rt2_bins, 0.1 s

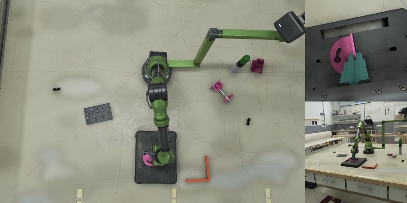R 462 -26 53, 0 -27 -96, -100 1 -1, 4. Camera 417 -34 1364, -18 1 -98, 0 100 1

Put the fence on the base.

0 128 128 127 128 128 128 255
